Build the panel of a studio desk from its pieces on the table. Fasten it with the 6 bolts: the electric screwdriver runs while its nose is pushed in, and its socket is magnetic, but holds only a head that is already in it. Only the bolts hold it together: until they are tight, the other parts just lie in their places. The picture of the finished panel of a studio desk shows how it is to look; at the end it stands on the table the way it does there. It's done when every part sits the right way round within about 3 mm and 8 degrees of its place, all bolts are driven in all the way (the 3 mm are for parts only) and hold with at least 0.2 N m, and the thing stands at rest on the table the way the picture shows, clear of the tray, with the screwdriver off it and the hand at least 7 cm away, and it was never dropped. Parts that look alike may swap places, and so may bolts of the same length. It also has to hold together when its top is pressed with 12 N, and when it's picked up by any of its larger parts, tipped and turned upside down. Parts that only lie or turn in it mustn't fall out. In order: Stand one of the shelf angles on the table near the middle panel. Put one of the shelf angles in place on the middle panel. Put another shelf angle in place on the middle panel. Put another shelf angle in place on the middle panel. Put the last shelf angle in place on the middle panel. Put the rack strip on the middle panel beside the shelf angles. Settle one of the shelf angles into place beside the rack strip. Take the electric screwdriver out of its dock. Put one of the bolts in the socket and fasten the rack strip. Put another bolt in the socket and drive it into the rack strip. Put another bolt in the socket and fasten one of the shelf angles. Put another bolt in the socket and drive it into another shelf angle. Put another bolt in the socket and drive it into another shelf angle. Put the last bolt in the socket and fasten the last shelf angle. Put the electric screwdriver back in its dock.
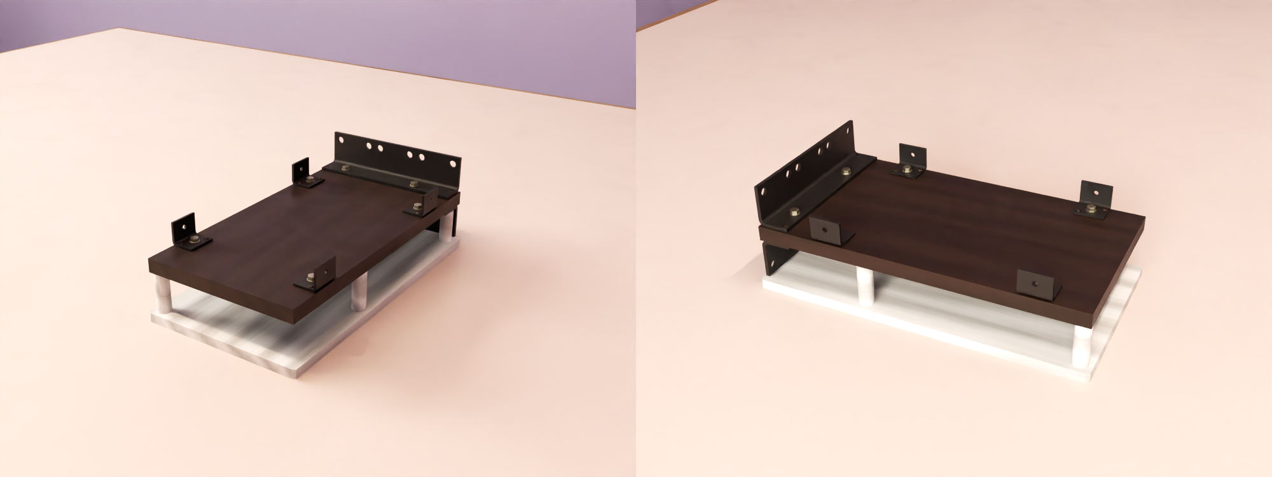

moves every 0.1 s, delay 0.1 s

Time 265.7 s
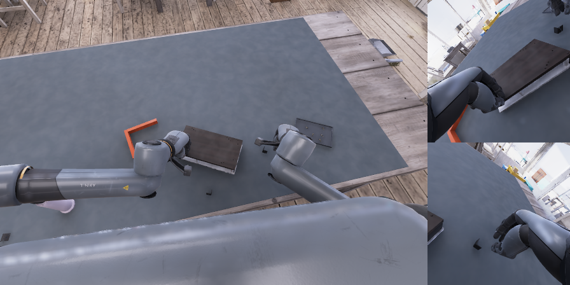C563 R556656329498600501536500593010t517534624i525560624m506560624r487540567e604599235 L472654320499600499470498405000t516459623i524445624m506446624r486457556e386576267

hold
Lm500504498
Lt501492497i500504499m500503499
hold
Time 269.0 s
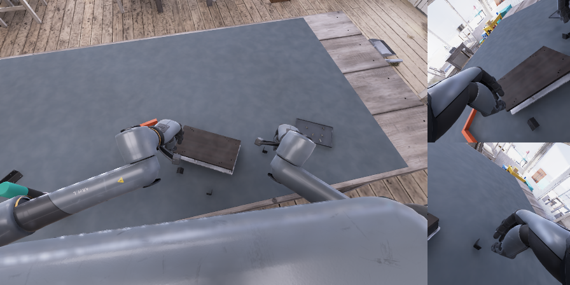C563 R556656329498600501536500593010t517534624i525560624m506560624r487540567e604599235 L466642324499600499470498405009t516466624i525440624m506440625r487460566e387590247

hold
hold
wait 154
Lt500503501i500496502m500501499
Lt500514503i502483504m500510490
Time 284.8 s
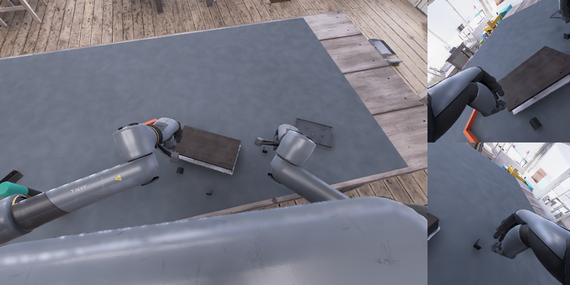C563 R556656329498600501536500593010t517534624i525560624m506560624r487540567e604599235 L465642324499600499470498405010t516467624i525439625m506440624r487460567e387589247

Lt500530502i503468503m500518473
Lt500539498i503463498m500514464
Lt501533495i503472495m500505465
Lm500500479
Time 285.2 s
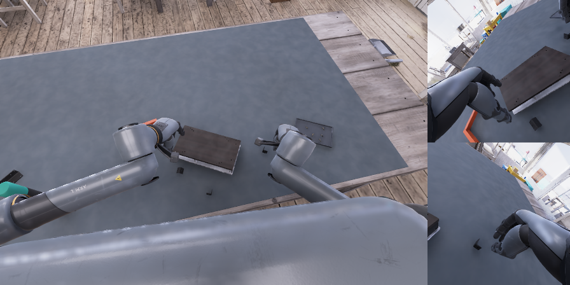C563 R556656329498600501536500593010t517534624i525560624m506560624r487540567e604599235 L465642324499600499470498405058t517504624i528402626m506457586r487460567e387589247

Lm500500491
Lt500503499m500500496
hold
L500500499t500494502i500499500
L496502491500496499500t500488502i500503500
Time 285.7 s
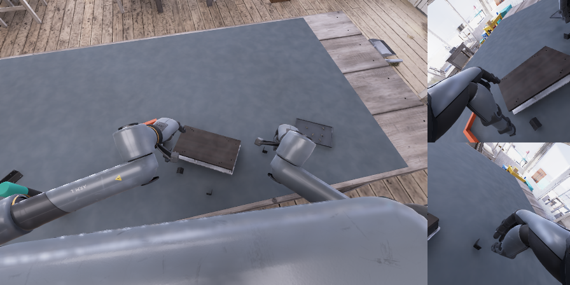C563 R556656329498600501536500593010t517534624i525560624m506560624r487540567e604599235 L465642324499600499470498405068t517512622i529398625m506456575r487460567e387589247

L491505481501490499500
L488506476501487500500i500505500e498503475
L488507474501486500500t500495500i500504500
L489508474500486499500t500495500i500505500
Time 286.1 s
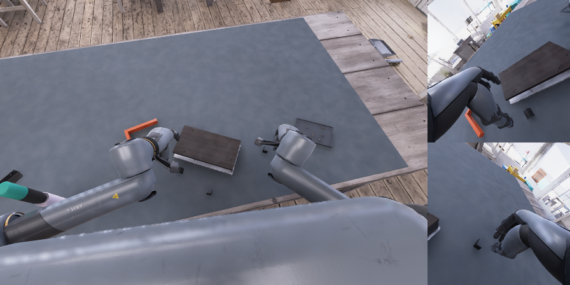C563 R556656329498600501536500593010t517534624i525560624m506560624r487540567e604599235 L461644314500600500487500401053t517500624i528404625m506456575r487460567e386590237

L489509475500487499500t500495500i500504500
L492511482500490500500t500495500i500504500
L496513490500494501500t500495500i500504500
L498510496i500504500
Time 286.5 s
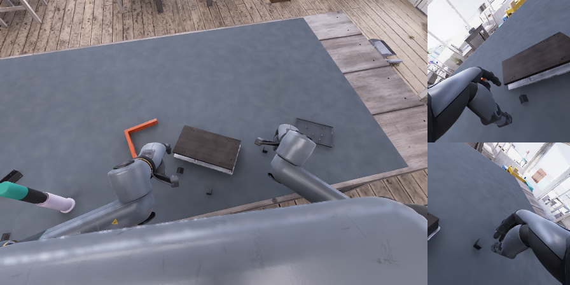C563 R556656329498600501536500593010t517534624i525560624m506560624r487540567e604599235 L458649306501600500502500400044t517494624i528409625m506456575r487460567e388592228

Lt499496500i499504500
L500501500t499497500i499504500
Lt500497500i500504500
Li500504500
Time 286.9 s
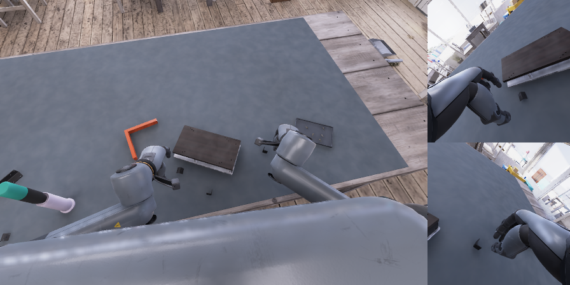C563 R556656329498600501536500593010t517534624i525560624m506560624r487540567e604599235 L457650305501600500503500400038t517490624i527414625m506456575r487460567e388592227

Lt500498500i500504500
Lt500498500i500505500
Lt500498500i500505500
Lt500498500i500505500
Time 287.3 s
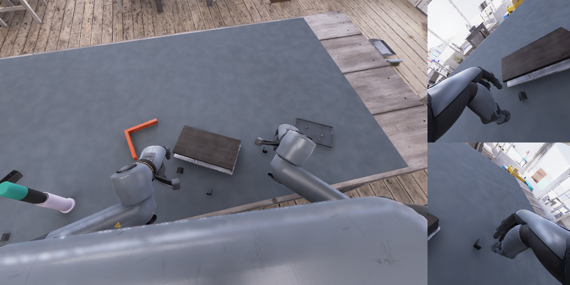C563 R556656329498600501536500593010t517534624i525560624m506560624r487540567e604599235 L457650305501600500502500400033t517488624i527420625m506456575r487460567e388592227

Lt500497500i500505500
Lt500497500i500505500
Lt500496500i500505500
Lt500496500i500506500
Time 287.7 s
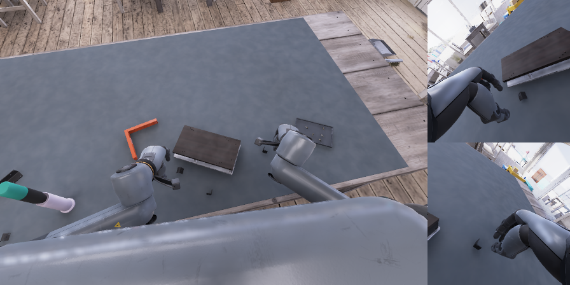C563 R556656329498600501536500593010t517534624i525560624m506560624r487540567e604599235 L457650306501600500502500400027t517485624i526426625m506456575r487460567e388592227

Lt500496500i500506500
Lt500496500i500506500
Lt500496500i500506500
Lt500496500i500506500
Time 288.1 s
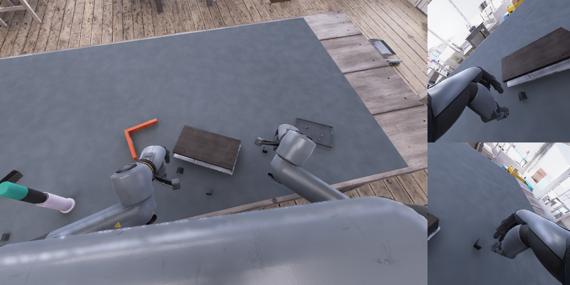C563 R556656329498600501536500593010t517534624i525560624m506560624r487540567e604599235 L457650306501600500502500400019t517480624i525433625m506456575r487460567e388592227

Lt500495500i500506500
Lt500495500i500506500
Lt500495500i500506500
Lt500495500i500506500
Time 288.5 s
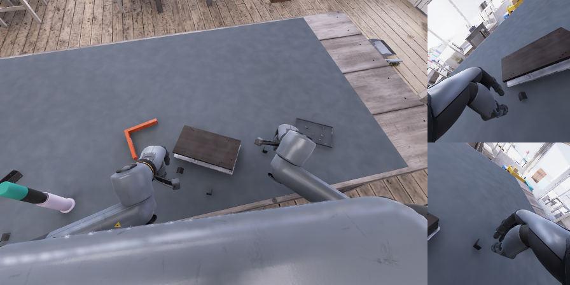C563 R556656329498600501536500593010t517534624i525560624m506560624r487540567e604599235 L457650306501600500502500400009t517474624i525441625m506456575r487460567e388592227

Lt499495500i499506500
Lt499495500i499507500
L503502500t500495500
L510506501t500494500
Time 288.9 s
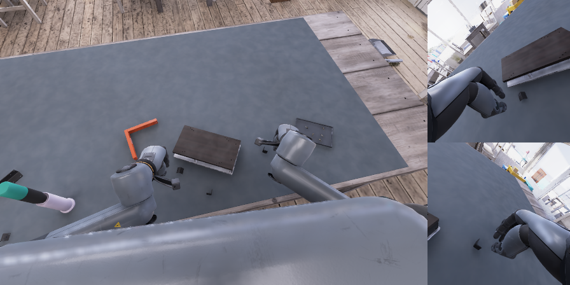C563 R556656329498600501536500593010t517534624i525560624m506560624r487540567e604599235 L458650306501600500502500400000t516469624i524448625m506456575r487460567e388593227

L517510502t500494500e511513507
L519511502t500494500i500501500
L516512502t500494500
L510514500t500494500
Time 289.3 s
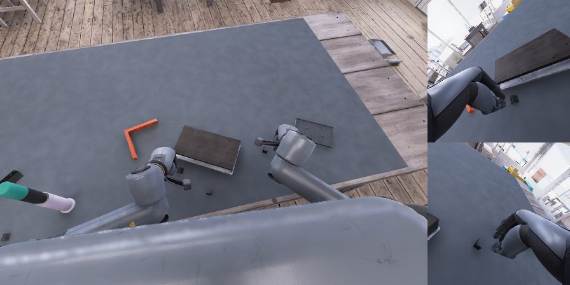C563 R556656329498600501536500593010t517534624i525560624m506560624r487540567e604599235 L465656306501600500503500400000t517462624i524449625m506456575r487460567e394599230

L504514500t501495498i500505498m500500499
L501513500501500499500t501495498m500500498r500500499
L500511500t501491497i499509497m500500497r500500498
Lt502483494i499516493m500500497r500500497
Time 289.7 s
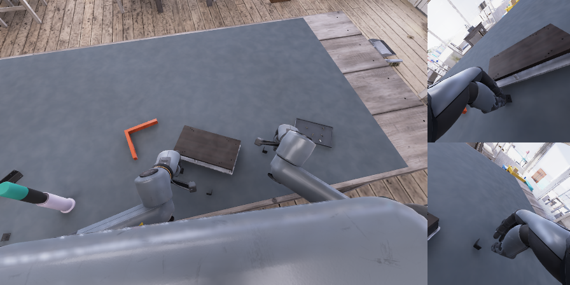C563 R556656329498600501536500593010t517534624i525560624m506560624r487540567e604599235 L466661306501600500503500400000t516460623i524450625m506456573r487460566e396601229

Lm500500497r500500497
Lt503487495i499514494m500500497r500500497
Lt503489496i499512495m500500497r500500497
Lt503490496i499511495m500500497r500500497
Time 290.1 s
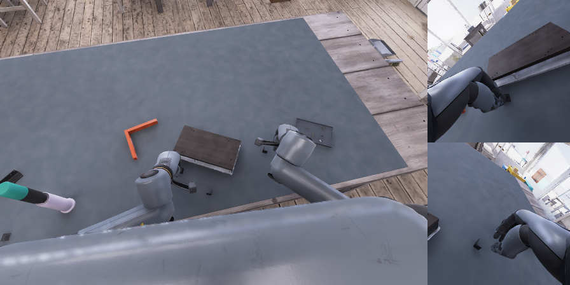C563 R556656329498600501536500593010t517534624i525560624m506560624r487540567e604599235 L466661306501600501503501400000t515458623i524451624m506456570r487460562e396601229

L500501500t503493498i499507497m500500497
L500502500t503491497i499508496r500499498
L500502500t504485494i499515493m500499498
L500502500m500499498r500499498
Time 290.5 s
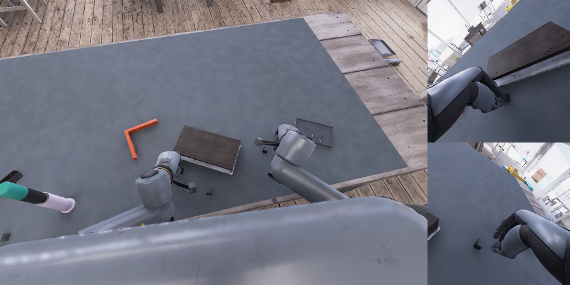C563 R556656329498600501536500593010t517534624i525560624m506560624r487540567e604599235 L466662306501600501503501400000t515458623i524451624m506456567r487459559e396601229

L500503500m500499498r500499498
L500503500t504486495m500500498
L500503500r500499499
L500502499m500500499r500499499
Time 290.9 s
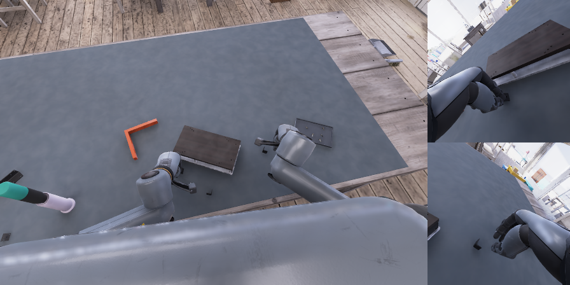C563 R556656329498600501536500593010t517534624i525560624m506560624r487540567e604599235 L466663307501600501503501400000t514458623i524452624m506455564r487458557e396601229

L500500500
L500500500
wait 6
L500501500
hold
L500502500
hold
L500500500
hold
hold
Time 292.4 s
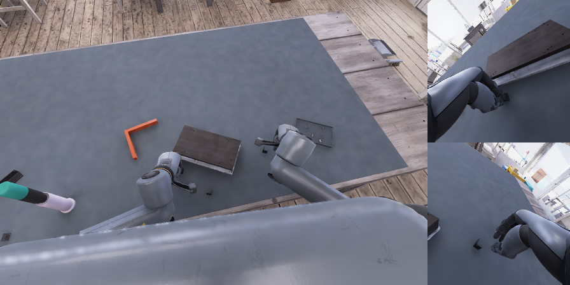C563 R556656329498600501536500593010t517534624i525560624m506560624r487540567e604599235 L466663307502600501503501400000t514458623i524452624m506455564r486457557e396601229

hold
hold
hold
hold
L499501500
hold
L500502500
L500503500
L500500500
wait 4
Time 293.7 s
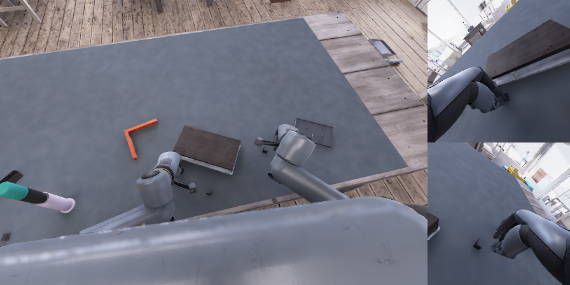C563 R556656329498600501536500593010t517534624i525560624m506560624r487540567e604599235 L466663307501600501503501400000t514458623i524452624m506455564r486457557e396601229

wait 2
L499500497
L499501494
L499501493
L499501493i499515493
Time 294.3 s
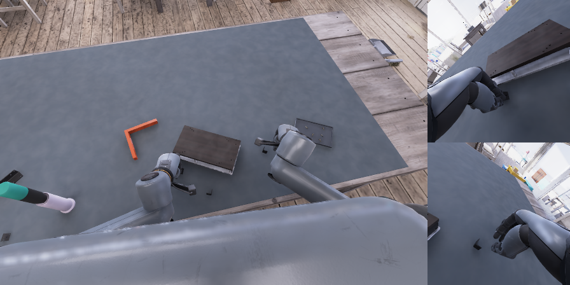C563 R556656329498600501536500593010t517534624i525560624m506560624r487540567e604599235 L466663305501600501503501400000t514458623i524452624m506455564r486457557e396601228

L499501493t504491498i499510496
L498501494t504494499i500505498m500500502r500501502
L498500494t504497499i500503499m500501503r500501503
L499500494t503500500i500498501m500501506r500502505
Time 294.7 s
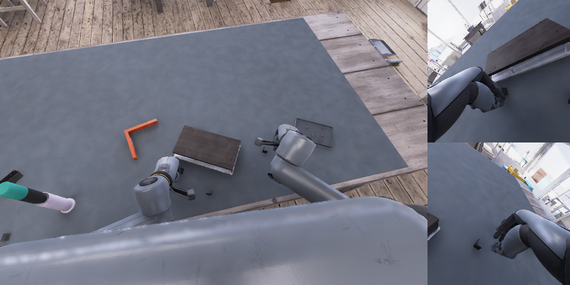C563 R556656329498600501536500593010t517534624i525560624m506560624r487540567e604599235 L465664302501600500503500400000t514460624i524452624m506456565r487458558e395600225

L499501494m500501507r500501506
L499501493t503493498i500504498
L499501493t502492498m500500502r500500502
L499501494i499505498
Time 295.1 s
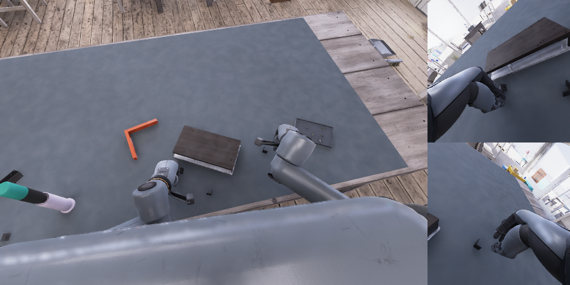C563 R556656329498600501536500593010t517534624i525560624m506560624r487540567e604599235 L465664299501600500503500400000t515460624i524452624m506457572r487459564e394599223

L499501496t502498500i500498501
Lm500500501r500500501
Lm500500502r500500502
Lt502495499i500503499
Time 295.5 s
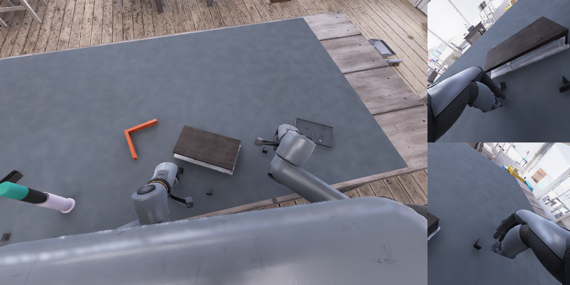C563 R556656329498600501536500593010t517534624i525560624m506560624r487540567e604599235 L465664298501600501503501400000t515460624i524449625m506457573r487459565e394599222

Lt502494498i500504498e529515462
Lt502495499i500504499m500500499r500500499
L499500498500499501500t502491497i499509497
Lt503486495i499514494m500500497r500500497
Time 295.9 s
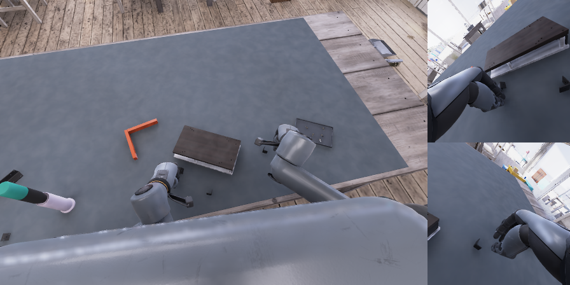C563 R556656329498600501536500593010t517534624i525560624m506560624r487540567e603599236 L464664298501600501503501400000t515458624i524449625m506456573r487459565e401602213

Lt502490497i499510496m500500497r500500497
Lt503492498i499508497m500500497r500500497
Lt503491497i499509496m500500497r500500497
Lt503496498i500504498r500499498
